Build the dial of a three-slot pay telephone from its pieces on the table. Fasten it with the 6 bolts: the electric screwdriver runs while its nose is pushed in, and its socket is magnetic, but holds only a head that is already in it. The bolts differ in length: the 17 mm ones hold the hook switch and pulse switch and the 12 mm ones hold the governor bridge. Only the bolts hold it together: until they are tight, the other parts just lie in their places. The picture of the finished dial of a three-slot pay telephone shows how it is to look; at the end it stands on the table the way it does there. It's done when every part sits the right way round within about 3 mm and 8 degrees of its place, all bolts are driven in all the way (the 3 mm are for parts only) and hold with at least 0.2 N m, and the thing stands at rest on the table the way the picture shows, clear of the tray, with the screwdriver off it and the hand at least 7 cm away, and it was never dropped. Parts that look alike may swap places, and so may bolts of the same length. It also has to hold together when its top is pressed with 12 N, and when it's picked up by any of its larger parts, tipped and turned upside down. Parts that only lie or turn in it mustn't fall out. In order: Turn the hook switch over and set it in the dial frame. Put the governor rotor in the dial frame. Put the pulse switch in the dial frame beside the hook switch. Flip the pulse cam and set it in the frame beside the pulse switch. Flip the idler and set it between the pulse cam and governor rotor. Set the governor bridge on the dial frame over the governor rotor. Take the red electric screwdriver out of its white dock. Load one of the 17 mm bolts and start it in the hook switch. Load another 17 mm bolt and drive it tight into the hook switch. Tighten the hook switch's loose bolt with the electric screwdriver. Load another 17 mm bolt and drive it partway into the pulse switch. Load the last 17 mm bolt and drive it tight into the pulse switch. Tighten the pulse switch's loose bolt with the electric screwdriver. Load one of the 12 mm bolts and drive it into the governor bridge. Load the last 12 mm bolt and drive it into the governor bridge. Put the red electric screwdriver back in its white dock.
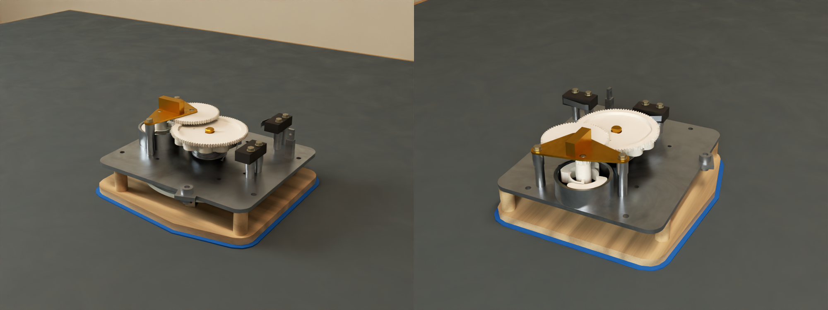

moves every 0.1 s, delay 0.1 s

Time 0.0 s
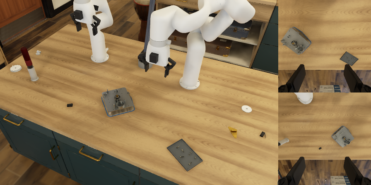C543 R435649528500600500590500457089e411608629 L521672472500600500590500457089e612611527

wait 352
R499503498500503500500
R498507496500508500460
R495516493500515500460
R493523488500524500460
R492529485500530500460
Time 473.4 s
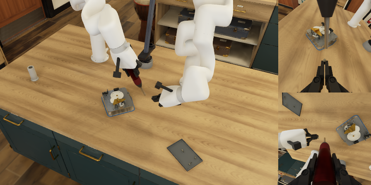C543 R493671471533593512413526542036e438619564 L520713472431558543536475590002e578604521

L486510508
L489508507
L493506505
L497503502
L499501501
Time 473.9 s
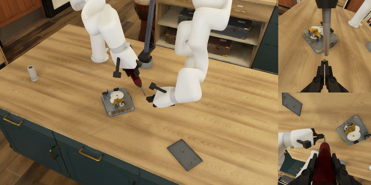C543 R493671471533593512413526542036e438619564 L514718476431558544536475590002e577605519

hold
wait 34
R500499500
R501501499
R501502498
R501503499
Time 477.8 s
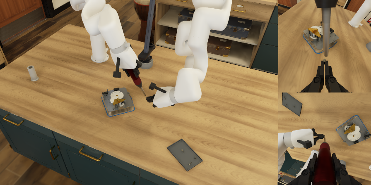C543 R493671471533593512413526542036e438619564 L514718476431558544536475590002e577605519

R500502499
R501503499
R501502499 L500499500
R501502500
R501501501
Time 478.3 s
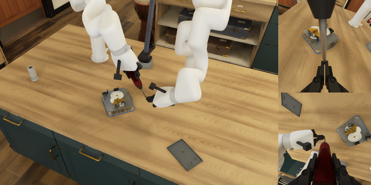C543 R494673470533593512413526542036e438620563 L514718476431558544536475590002e577605519

R501502501
R501501500
R501501500
R501502500
R501503501
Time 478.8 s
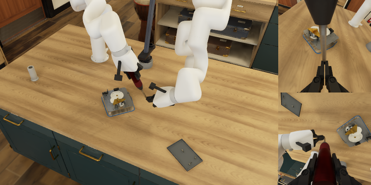C543 R494674470533593512413526542036e438619563 L514718476431558544536475590002e577605519

R500499500 L500499500
R499498500
hold
hold
hold
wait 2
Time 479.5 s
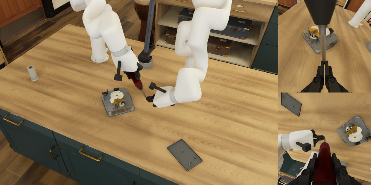C543 R494674470534593512413526542036e438619563 L514718476431558544536475590002e577605519

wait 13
R501499501
R502499501
hold
R502500500
hold
R501500501
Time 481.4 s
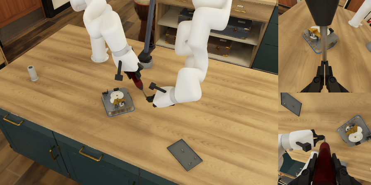C543 R495674470533594512413526542036e438619563 L514718476431558544536475590002e577605519

hold
R500501501
R500501501501503500500
R500501500504510501500
R500500500506515502500
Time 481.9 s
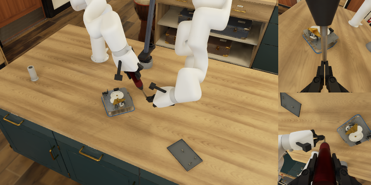C543 R495675471533594512414525545036e438619564 L515718476431558544536475590002e577605519

R500500500506516502500
R500499500506516502500
R500500501506516502500
R500500501506516502500
R500500501506516502500
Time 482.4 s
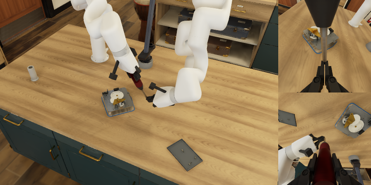C543 R495675471533594512432515572036e439619564 L514718476431558544536475590002e577605519

R500500501506516502500
R500500501506517502500
R500500501507517502500
R500500501506515502500
R500500501506515501500
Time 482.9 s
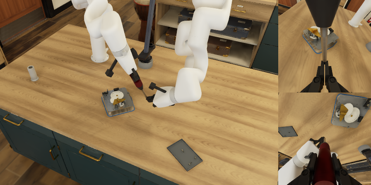C543 R495675471533594512458503591036e440618565 L514718476431558544536475590002e577605519

R501500501506516502500
R501500501506516502500
R501500501506516502500
R500500500506513501500
R501500501503507500500
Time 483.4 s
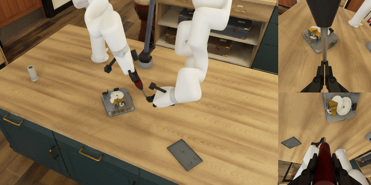C543 R494675471533594512488492599036e441618565 L515718476431558544536475590002e577605519

hold
R501500500
hold
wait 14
L499500500500500500514
L499500500500500500503
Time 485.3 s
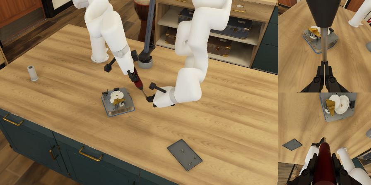C543 R495675471533594512491490599036e441618565 L515718476431558544536475590002e577605519

hold
R499496499
R496492499
R494486500500498500500
R491485502499496501500 L501501500
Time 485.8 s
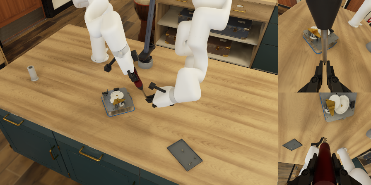C543 R494674472533594512491490599036e441618566 L514718476431558544536475590008e577605519

R487488510496491502500 L501500500502499502500
R482491518493485503500 L501498499503499505500
R478495527491479504500 L502497498505498508500
R476499533491475506500 L502497498508498510500
R475499535491473507500 L503497499509498513500
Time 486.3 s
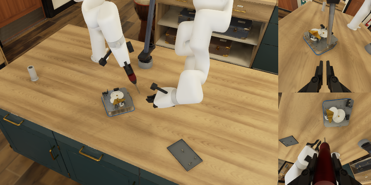C543 R486670479526596510469499595036e438612575 L515717475427551545536474589008e578606516

R476500534492473508500 L503495498509498514500
R476501535492473508500 L503496498509498513500
R477500534493473508500 L502497498508498511500
R478500533495474508500 L502498499507498508500
R480502531496477507500 L502498499504499506500
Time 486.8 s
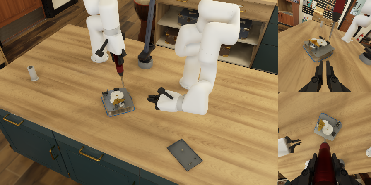C543 R473670498508600502425505566036e435603598 L516715474416525548540468586008e583612503

R486505523498483505500 L500499500502500503500
R491508514499489504500 L500500500
R495511507
R499511502 L500500500
R501508499
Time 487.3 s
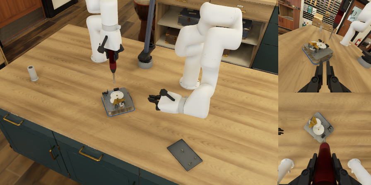C543 R466674509499600499410499543036e434603611 L516715474415519548541466585008e584614499

R501504499500500500500
R501501500
hold
hold
hold
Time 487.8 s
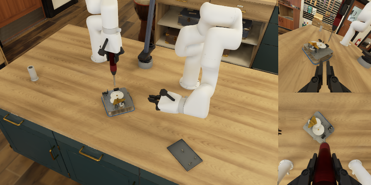C543 R466677509499600499410499543036e434603611 L516715474415519548541466585008e584614499

hold
hold
hold
hold
hold
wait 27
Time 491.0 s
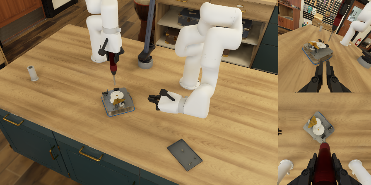C543 R466677509499600499410499543036e434603611 L516715474415519548541466585008e584614499

hold
hold
hold
hold
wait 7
R500500499
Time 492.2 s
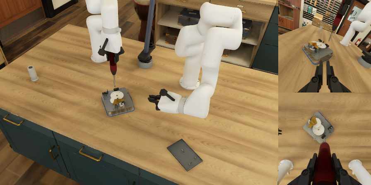C543 R466677509499600499410499543036e434603611 L516715474415519548541466585008e584614499

R499502499
R499504499
R499504499
R500503499
R500501500
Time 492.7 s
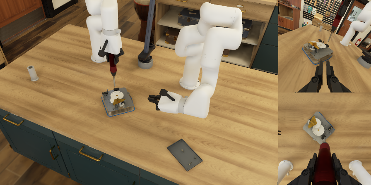C543 R466679509499600499410499543036e434603610 L516715474415519548541466585008e584614499

R501501500
R500501500
R500501500
R500499500
hold
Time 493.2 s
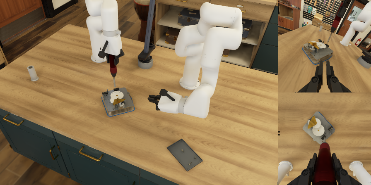C543 R466680508499600499410499543036e434603610 L516715474415519548541466585008e584614499

hold
hold
hold
hold
hold
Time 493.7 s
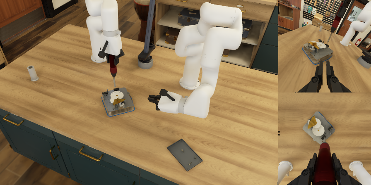C543 R466680508499600499410499543036e434603610 L516715474415519548541466585008e584614499

hold
hold
hold
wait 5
R501499500
hold
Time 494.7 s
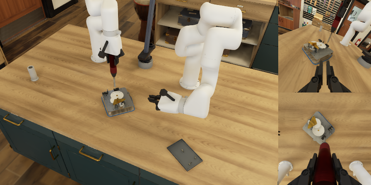C543 R466680508499600499410499543036e434603610 L516715474415519548541466585008e584614499

hold
R500500501
hold
hold
R499499501
